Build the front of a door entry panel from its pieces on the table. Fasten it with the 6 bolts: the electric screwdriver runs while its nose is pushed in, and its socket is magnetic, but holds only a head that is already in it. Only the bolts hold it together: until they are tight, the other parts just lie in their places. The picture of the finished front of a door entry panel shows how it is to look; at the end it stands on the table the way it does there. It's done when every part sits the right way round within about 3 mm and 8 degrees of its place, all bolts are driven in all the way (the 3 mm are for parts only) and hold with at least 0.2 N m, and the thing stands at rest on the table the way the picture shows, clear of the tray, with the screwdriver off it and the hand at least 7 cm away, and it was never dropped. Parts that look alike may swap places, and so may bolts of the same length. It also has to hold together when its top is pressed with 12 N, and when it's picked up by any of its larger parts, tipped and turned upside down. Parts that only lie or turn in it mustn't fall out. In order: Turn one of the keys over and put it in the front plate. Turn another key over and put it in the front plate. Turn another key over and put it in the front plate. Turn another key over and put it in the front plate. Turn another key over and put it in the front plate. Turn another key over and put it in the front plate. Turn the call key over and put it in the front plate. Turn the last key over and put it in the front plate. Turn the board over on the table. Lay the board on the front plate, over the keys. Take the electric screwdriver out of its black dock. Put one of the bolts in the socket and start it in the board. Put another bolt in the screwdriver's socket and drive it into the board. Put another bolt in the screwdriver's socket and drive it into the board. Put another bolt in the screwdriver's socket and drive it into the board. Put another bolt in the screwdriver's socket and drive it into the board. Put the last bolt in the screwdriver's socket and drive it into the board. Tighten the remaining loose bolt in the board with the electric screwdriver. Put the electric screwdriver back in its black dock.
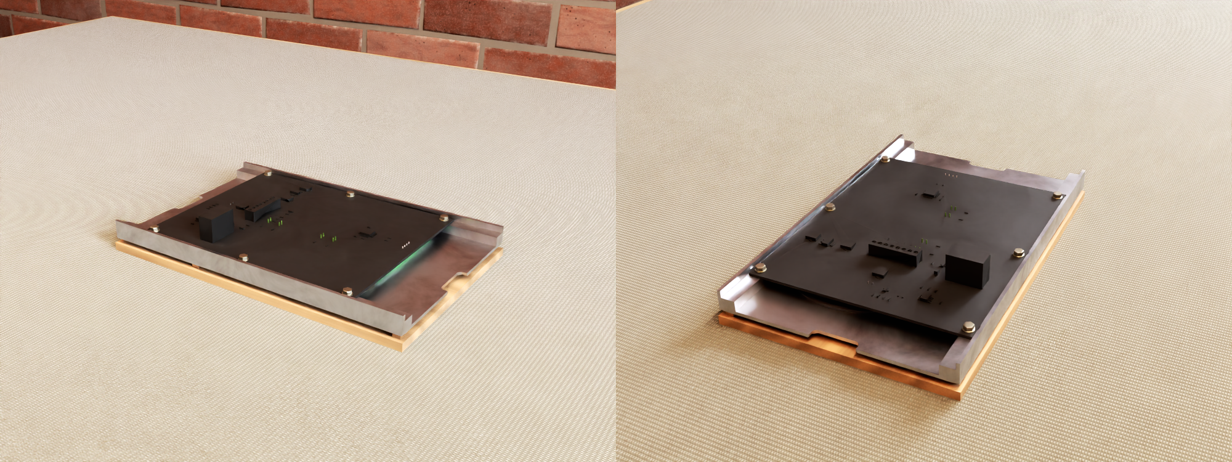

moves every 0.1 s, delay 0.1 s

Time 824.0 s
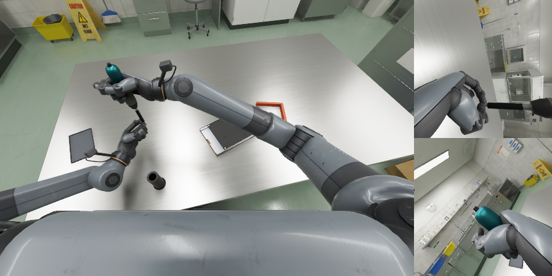C560 R432572323427499432432499573000t538559605i524538569m506537569r487533563e564592301 L444616335573474563546451426000t517458607i524447608m506455565r487458558e374565238 E500560

Ri500509487m502507490r501509492
Ri500509487m502507490r501509492
Ri500509488m502507490r501509492
Ri500509488m502507490r501509492
Ri500509488m502507490r501509492
Ri500509488m502507491r501509492 L501499500
Ri500509488m502507491r501509492
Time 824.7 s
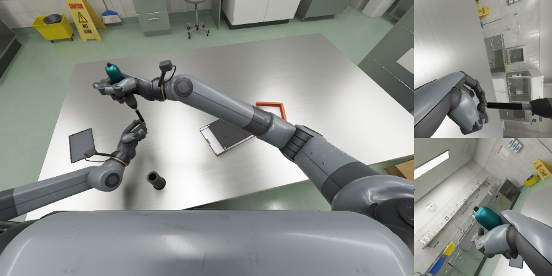C560 R432572323427499432432499573000t538559605i524538569m506537569r487533563e564592301 L444616335573474563546451426000t517458607i524447608m506455565r487458558e374565238 E500560

Ri500509488m502507491r501509492 L501498500499499500500
Ri500509488m502507490r501509492 L501498500498499501500
Ri500509488m502507490r501509492 L501499500497500504500
Ri500509487m502507490r501509492 L501499500495500506500t502498499
Ri500509487m502507491r501509492 L500498499494500507500
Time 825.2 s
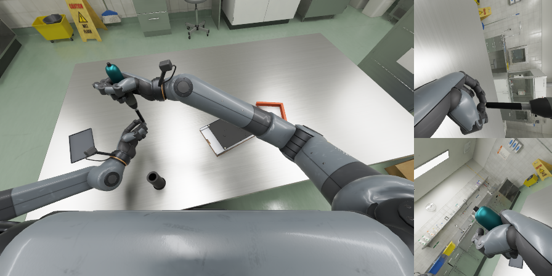C560 R432572324427499432432499573000t538559605i524538569m506537569r487533563e564592301 L444616335574479564548450428000t517458607i524447608m506455565r487458558e374563238 E500560

Ri500509488m502508491r501509492 L499498499494500506500
Ri500509488m502508491r501509492 L500499499496500504500
Ri500509488m502507490r501509492
Ri500509487m502507490r501509492
Ri500509487m502507490r501509492
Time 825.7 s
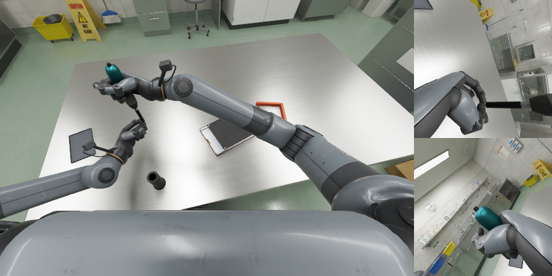C560 R432572323427499432432499573000t538559605i524538569m506537569r487533563e564592301 L444616335575489565552449432000t517458607i524447608m506455565r487458558e373559238 E500560

Ri500509488m502507490r501509492
Ri500509488m502507490r501509492 L500499499500499500500
Ri500509488m502507490r501509492 L500498500499498501500
Ri500509488m502507491r501509492 L500498500499498502500i500504498
Ri500509487m502507491r501509492
Ri500509487m502507491r501509492 L501499500500499500500
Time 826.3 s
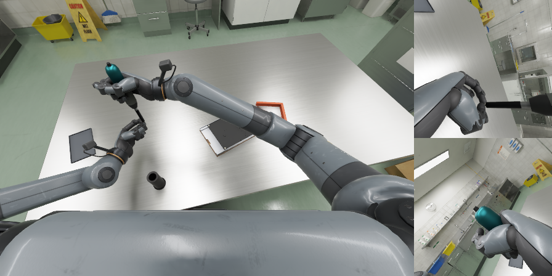C560 R432572323427499432432499573000t538559605i524538569m506537569r487533563e564592301 L444616335574491567554449433000t517458607i524447608m506455565r487458558e373559238 E500560

Ri500509488m502507490r501509492
Ri500509488m502507490r501509493 L500499499
Ri500509488m502507491r501509493
Ri500509487m502507491r501509492
Ri500508487m502507490r501509492 L501499500500501500500i500503498
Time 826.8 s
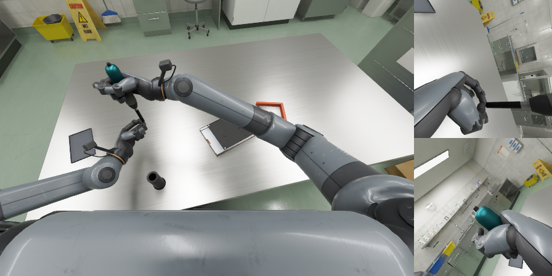C560 R432572323427499432432499573000t538559605i524538569m506537569r487533563e564592301 L444616335573491567554448434000t517458607i524447609m506455565r487458558e373559237 E500560

Ri500509487m502507490r501509492 L500500500
Ri500509488m502507490r501509492 L500500500501504500500t502499500m500501501r500500501
Ri500509488m502507490r501509492 L500500500502509498500i500502499m500501502
Ri500509488m502507491r501509492 L499501501502512497500r500501502
Ri500509488m502507491r501509492 L499501501502512497500m500500502
